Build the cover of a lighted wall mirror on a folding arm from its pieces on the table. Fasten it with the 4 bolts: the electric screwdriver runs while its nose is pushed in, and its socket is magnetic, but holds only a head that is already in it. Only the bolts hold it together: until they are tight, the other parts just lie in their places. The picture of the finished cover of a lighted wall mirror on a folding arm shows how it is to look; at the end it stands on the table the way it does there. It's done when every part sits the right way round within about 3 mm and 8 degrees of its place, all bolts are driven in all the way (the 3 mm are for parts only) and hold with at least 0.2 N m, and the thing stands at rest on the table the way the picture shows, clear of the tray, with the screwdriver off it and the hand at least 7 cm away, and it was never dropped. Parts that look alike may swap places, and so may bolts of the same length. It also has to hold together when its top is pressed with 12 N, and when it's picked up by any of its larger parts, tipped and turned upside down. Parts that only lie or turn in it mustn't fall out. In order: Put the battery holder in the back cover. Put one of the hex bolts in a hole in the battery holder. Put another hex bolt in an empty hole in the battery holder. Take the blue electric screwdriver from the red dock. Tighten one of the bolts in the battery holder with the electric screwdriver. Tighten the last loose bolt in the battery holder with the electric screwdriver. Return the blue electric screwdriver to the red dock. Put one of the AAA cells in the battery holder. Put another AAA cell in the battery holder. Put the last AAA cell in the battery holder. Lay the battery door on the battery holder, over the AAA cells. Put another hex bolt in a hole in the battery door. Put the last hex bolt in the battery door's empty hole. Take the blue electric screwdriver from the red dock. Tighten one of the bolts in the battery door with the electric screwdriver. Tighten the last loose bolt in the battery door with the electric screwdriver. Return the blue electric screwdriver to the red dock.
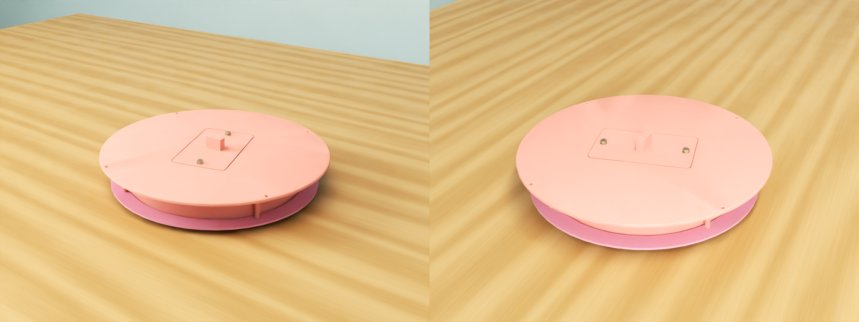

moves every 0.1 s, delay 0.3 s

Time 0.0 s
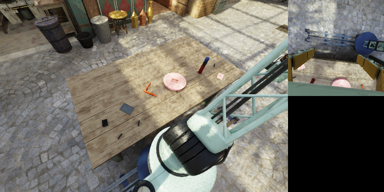C556 R674650359499600501415499448176e619467323

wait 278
B500497504
B500491511
B500484521
B500476531
B499468541
B498460550
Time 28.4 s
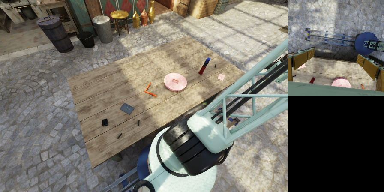C556 R674650359499600501415499448176e619467322

B496453558
B493447564
B490442571
B487437575
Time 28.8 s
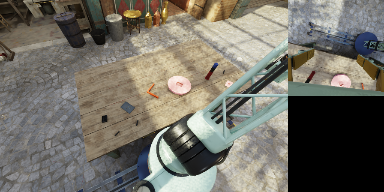C556 R674650358499600501415499448176e620467323

B483434580
B477432583
B472432585
B469432585
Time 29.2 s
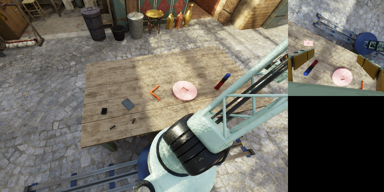C556 R674650359499600500415499448176e617467321

B465435585
B462440582
B461445579
B460451574
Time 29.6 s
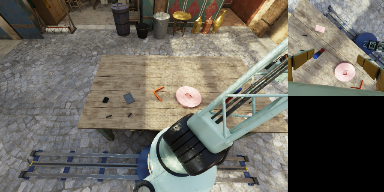C556 R674650358499600499415499448176e619467323

B460457570
B463463563
B467470556
B470476548
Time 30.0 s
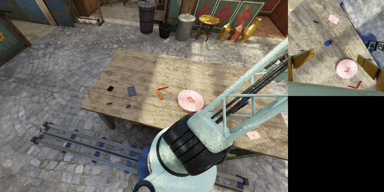C556 R674650359499600499415499448176e619467324

B475481539
B481486530
B487492520
B494496510
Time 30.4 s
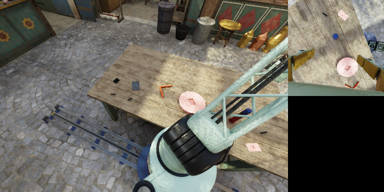C556 R674650359499600500415499448176e619467323

hold
hold
hold
hold
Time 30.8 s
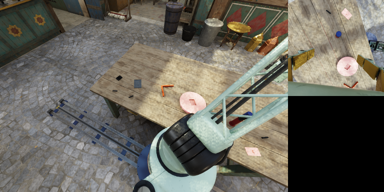C556 R674650358499600500415499448176e619467323

hold
hold
hold
hold
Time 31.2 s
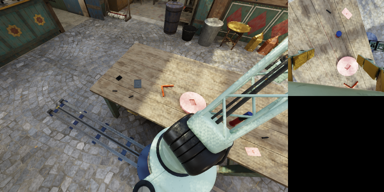C556 R674650359499600501415499448176e620467323

hold
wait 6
R500499501e496503497
hold
Re493506495
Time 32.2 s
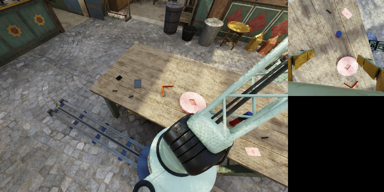C556 R674650359499600501415499448176e620467323

R501499500e492505495
Re492508495
Re492507494
Re491508494
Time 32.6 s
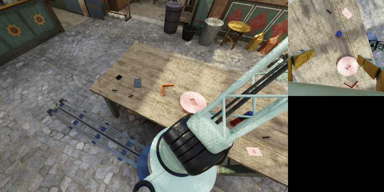C556 R674646359499600501415499448176e617465322

Re490509494
Re490510494
Re489511493
R500500500e489512493
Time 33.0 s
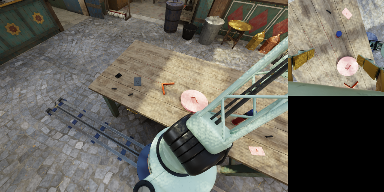C556 R674639359499600501415499448176e613462319

Re488513493
Re488513493
Re488515493
Re488515492
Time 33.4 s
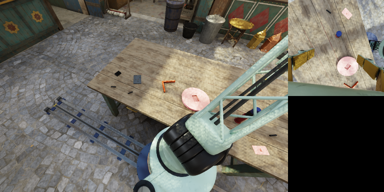C556 R674631359499600501415499448176e608458316

Re488516492
Re488517492
Re488517492
Re488518493
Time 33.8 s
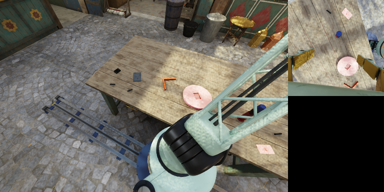C556 R674620358499600501415499448176e603453313

Re489518493
Re489518493
Re489519493
Re490519494
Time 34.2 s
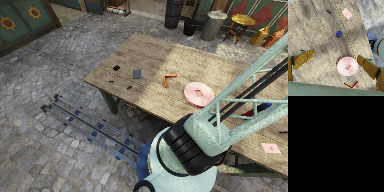C556 R674611359499600501415499448176e598451309

Re490518494
Re491518494
Re492517495
R500501500e493516496
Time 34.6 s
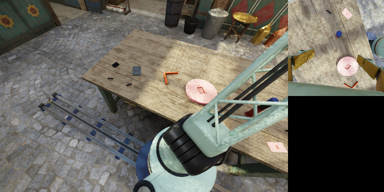C556 R674601359499600501415499448176e593448306

Re493516496
Re494515496
Re495514497
Re495512497
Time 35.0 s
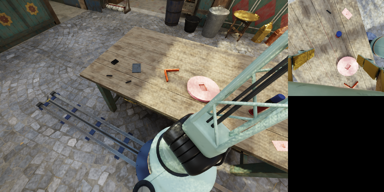C556 R674593359499600501415499448176e589447304

Re496512497
R500501500e496511498
hold
Re498507499
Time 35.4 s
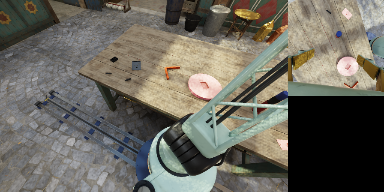C556 R674586359499600501415499448176e587445302

hold
Re498507499
hold
hold
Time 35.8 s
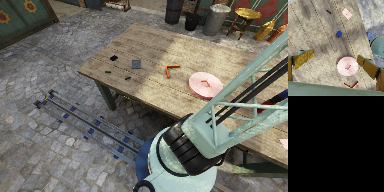C556 R674583358499600500415499448176e586445302

hold
hold
hold
hold
hold
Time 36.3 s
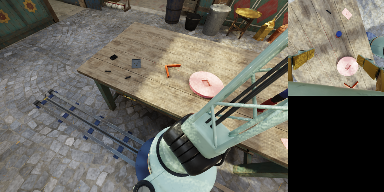C556 R674582359499600500415499448176e586445301

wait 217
R497500501
R492501503500500500496
R484501506
R477502509500499500492
R468503513
R461504517500498500496
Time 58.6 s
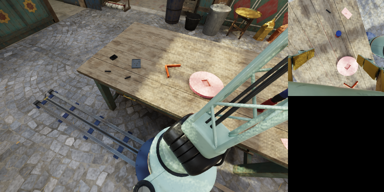C556 R671582360499600500415499448173e584444301

R456505520
R454505520500498501495
R453505520
R453506520501498502496
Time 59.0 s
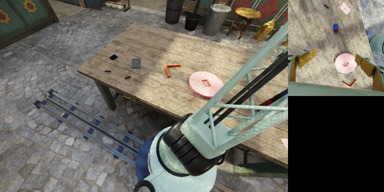C556 R658584365500600500416500446164e575442302

R452506521501498502500
R451506522501498502496
R450506523501498502500
R450506523501498502495
